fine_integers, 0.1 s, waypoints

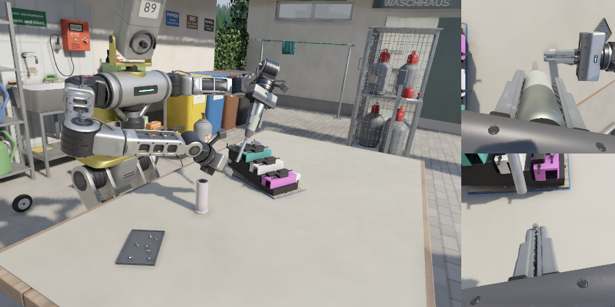R 475 9 125, 20 77 -61, 98 -21 5, 2. L 501 123 281, 4 -50 -86, -45 -78 43, 34. Base. Camera 963 -850 526, -46 83 -32, 86 51 7
47487,931,12474,-18763,-15464,-9639,160,50055,12304,28149,25650,-5908,2152,3366,0,0,0

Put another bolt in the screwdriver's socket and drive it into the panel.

47597,2803,11923,-18691,-14462,-9890,36,50033,12306,28270,25732,-5946,2169,2368,-19,-3,-1
